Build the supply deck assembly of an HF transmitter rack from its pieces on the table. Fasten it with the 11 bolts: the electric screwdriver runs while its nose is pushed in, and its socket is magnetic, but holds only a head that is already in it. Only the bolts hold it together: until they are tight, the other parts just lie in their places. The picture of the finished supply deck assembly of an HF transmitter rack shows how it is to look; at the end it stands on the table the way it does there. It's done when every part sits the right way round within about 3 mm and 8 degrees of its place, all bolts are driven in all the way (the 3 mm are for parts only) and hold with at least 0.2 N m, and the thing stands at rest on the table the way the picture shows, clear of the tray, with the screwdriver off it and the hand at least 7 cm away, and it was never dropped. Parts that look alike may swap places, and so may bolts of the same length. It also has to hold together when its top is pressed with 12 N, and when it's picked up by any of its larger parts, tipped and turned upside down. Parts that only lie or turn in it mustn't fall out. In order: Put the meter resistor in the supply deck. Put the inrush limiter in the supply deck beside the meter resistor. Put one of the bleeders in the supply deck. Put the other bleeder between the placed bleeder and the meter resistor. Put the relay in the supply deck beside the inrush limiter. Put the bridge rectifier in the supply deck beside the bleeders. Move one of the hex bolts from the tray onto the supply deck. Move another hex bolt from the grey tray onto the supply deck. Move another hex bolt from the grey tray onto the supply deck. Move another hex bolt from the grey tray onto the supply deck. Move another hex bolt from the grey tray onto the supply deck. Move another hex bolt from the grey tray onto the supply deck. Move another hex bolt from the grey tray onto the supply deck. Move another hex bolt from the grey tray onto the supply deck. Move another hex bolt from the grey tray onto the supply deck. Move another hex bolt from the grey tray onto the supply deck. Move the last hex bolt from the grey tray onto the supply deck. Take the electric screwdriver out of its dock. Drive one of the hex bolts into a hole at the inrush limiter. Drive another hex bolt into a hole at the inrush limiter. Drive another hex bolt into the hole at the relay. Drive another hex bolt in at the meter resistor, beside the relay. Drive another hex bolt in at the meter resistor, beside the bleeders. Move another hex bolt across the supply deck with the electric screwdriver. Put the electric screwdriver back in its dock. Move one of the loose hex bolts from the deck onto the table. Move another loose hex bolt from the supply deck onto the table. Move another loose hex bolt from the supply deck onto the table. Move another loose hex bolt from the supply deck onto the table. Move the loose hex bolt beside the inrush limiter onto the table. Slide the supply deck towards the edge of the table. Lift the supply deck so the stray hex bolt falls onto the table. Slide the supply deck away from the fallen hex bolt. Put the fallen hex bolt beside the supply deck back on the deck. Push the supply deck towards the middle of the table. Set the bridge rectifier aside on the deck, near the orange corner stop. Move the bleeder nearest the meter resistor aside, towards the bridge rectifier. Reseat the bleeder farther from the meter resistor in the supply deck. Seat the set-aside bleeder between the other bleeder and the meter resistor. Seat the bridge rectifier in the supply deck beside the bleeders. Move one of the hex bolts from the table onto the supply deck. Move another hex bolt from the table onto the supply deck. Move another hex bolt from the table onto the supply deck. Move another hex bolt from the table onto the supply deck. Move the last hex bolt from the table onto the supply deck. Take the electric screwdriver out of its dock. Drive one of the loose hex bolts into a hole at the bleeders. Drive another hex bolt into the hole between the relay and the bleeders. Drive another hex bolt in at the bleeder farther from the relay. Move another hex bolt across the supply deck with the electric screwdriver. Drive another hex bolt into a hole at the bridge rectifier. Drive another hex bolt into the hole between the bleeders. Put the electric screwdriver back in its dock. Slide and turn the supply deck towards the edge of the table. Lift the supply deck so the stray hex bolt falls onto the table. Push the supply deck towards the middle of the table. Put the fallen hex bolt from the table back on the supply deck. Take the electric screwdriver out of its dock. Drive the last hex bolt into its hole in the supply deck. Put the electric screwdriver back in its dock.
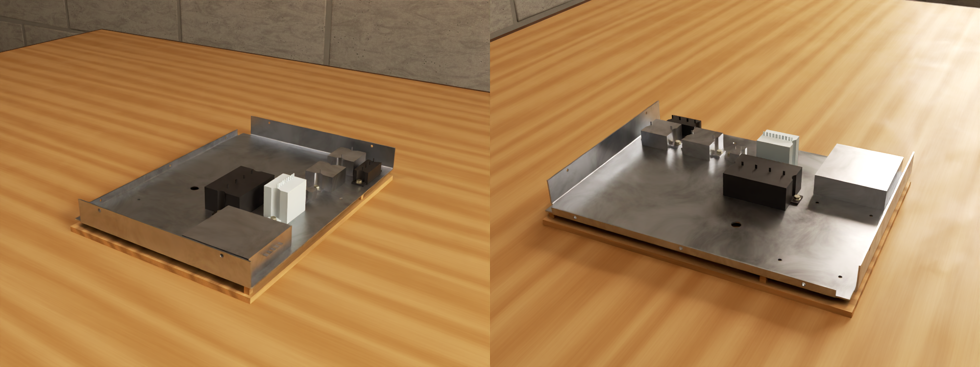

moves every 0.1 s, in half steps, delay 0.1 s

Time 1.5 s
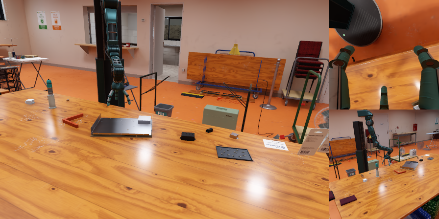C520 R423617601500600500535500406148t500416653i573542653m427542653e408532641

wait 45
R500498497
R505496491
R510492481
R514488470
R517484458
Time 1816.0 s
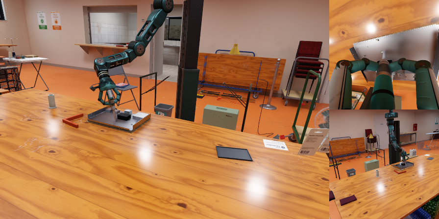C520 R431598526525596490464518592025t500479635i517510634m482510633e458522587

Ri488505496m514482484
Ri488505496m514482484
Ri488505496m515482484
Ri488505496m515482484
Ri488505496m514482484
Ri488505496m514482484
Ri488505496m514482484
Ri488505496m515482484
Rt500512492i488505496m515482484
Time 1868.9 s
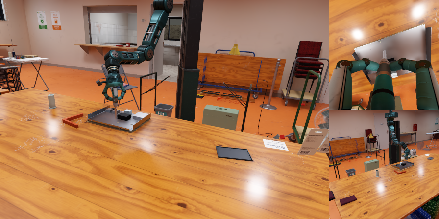C520 R437590518503600501472500596024t500479635i518510634m483510633e471529588

R491504474499520498500i487504495m515482483
R497500487498510501500i487504495m514482484
R499498496498504501500i487504495m514482484
Ri487504495m514482484
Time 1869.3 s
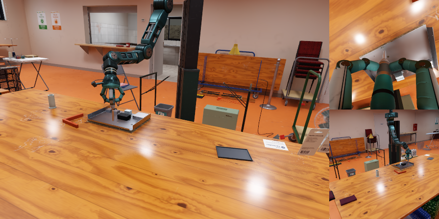C520 R436591513503600500485500599024t500479635i518510634m483510633e470526583

Ri487504495m514482484
Ri487504495m514482484
Ri487504495m514482484
Ri487504495m514482484
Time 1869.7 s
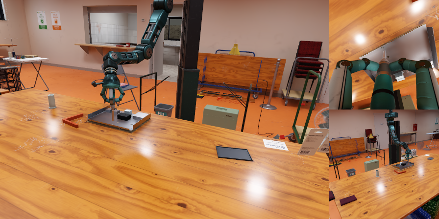C520 R435591513503600500485501599024t500479635i518510634m483510633e470526584

Ri487504495m514482484
Ri487504495m514482484
Ri487504495m514482484
Ri487504495m514482484
Ri487504495m514482484
Ri487504495m514482484
Ri487504495m514482484
Ri487504495m514482484
Ri487504495m514482484
Ri487504495m514482484
Ri487504495m514482484
Ri487504495m514482484
Ri487504495m514482484
Ri487504495m514482484
Ri487504495m514482484
Ri487504495m514482484
Ri487504495m514482484
Ri487504495m514482484
Ri487504495m514482484
Ri487504495m514482484
Ri487504495m514482484
Ri487504495m514482484
Ri487504495m514482484
Ri487504495m514482484
Ri487504495m514482484
Ri487504495m514482484
Ri487504495m514482484
Ri487504495m514482484
Ri487504494m514482483
Ri487504494m514482483
Ri487504495m514482484
Ri487504495m514482484
Ri487504495m514482484
Ri487504495m514482484
Ri487504495m514482484
Ri487504495m514482484
Ri487504495m514482484
Ri487504495m514482484
Ri487504495m514482484
R499506496i487504495m514482484
R500512490i487504495m514482484
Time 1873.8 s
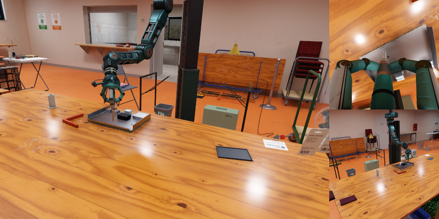C520 R435592513503600500485501599024t500479635i518510634m483510633e470526584

R500516487i487504494m514482483
R501514489i487504494m514482483
R501508494i487504495m514482484
Ri487504495m514482484
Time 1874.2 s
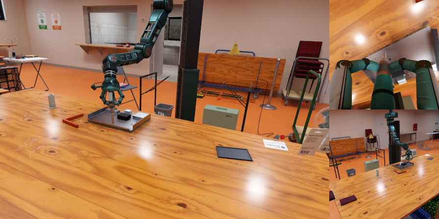C520 R435595511503600500485501599024t500479635i518510634m483510633e469525581

Ri487504495m514482484
Ri487504495m514482484
Ri487504495m514482484
R500498500i487504495m514482484
R500500500i487504495m514482484
R499502498i487504495m514482484
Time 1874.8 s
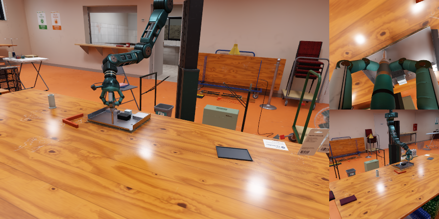C520 R435595511503600500485501599024t500479635i518510634m483510633e469525581

R499506498i487504495m514482484
R499506498i487504494m514482483
R499504498i487504494m514482483
Ri487504495m514482485
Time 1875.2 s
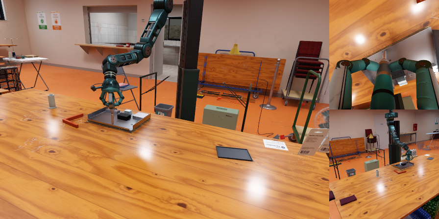C520 R435596510503600500485501599024t500479634i518510634m483510633e468524580

R500504500i487504495m513482486
Ri487504495m513482485
Ri487504495m513482485
Ri487504495m513482485
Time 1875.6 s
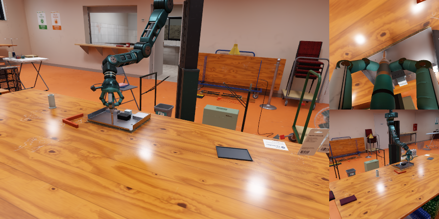C520 R435596510503600500485501599024t500479634i518510634m483510633e468524580

Ri487504495m513482485
R498502501i487504495m513482485
R498502504500496500500i487504495m513482485
R498502510500492500500i487504495m514482485
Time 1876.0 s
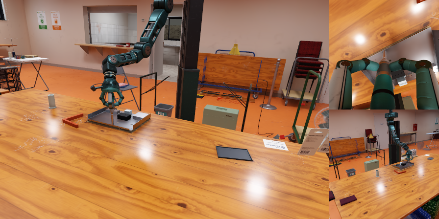C520 R435596510503600500485501599024t500479634i518510634m483510633e468524580

R496500514500486500500i487504495m514482485
R497500521500482500500i487504495m514482485
R496500524500478500500i487504495m514482485
R496500527500474500500i487504494m514482484
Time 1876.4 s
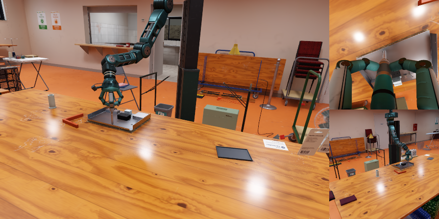C520 R434596514503600500474501597024t500479634i518510634m483510633e467524581

R496500529500474500500i487504495m514482484
R497500528500476500500i487504495m514482485
R496502529502478499500i487504495m514482485
R496502527503484500500i487504495m514482484
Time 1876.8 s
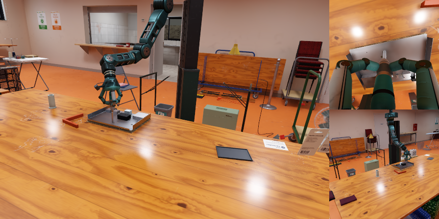C520 R433596520503600500457501590024t500479634i518510634m483510633e466525584

R496502524503490500500i487504495m514482484
R498502520i487504494m514482484
R497502513500498500500i487504495m514482485
R499502508i487504495m514482485
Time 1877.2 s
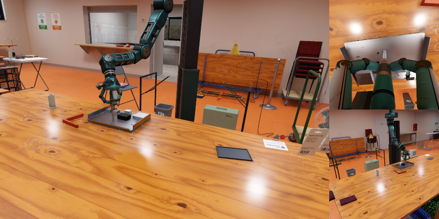C520 R433596524502600501451501587024t500479634i518510634m483510633e466526586

Ri487504495m514482484
Ri487504495m514482484
Ri487504495m514482484
Ri487504495m514482485
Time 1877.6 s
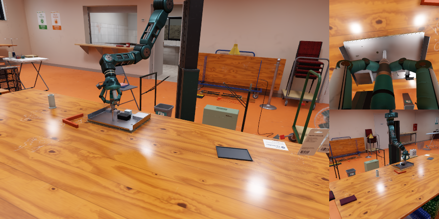C520 R433596525502600500451501587024t500479634i518510634m483510633e467527587

Ri487504495m514482485
Ri487504495m514482484
Ri487504495m514482484
R500498500i487504495m514482484
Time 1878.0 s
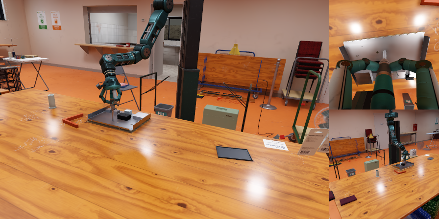C520 R433596525502600500451501587024t500479634i518510634m483510633e466527587

R500492500i487504495m514482485
R500482503i487504495m514482484
R499472506i487504495m514482484
R504466507i487504495m514482484
